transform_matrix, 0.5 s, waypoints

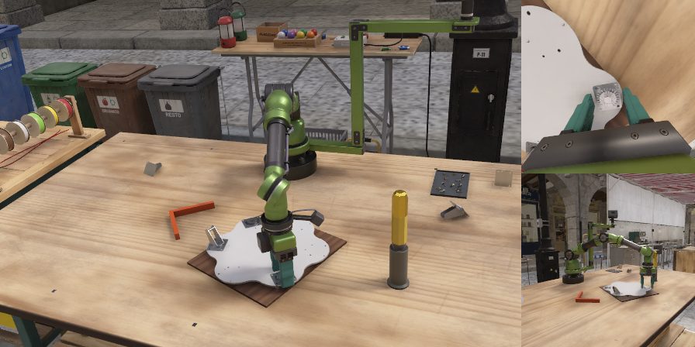R 551 185 30, 0 0 -100, 77 64 0, 53. Camera 1436 589 783, -80 -39 -45, -39 92 -10
matrix: -0.642 0.767 -0.005 0.551 0.767 0.642 0.004 0.185 0.006 -0.001 -1.000 0.030; gripper: 0.053

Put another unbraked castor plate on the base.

matrix: -0.645 0.764 -0.013 0.544 0.764 0.645 0.020 0.190 0.024 0.003 -1.000 0.075
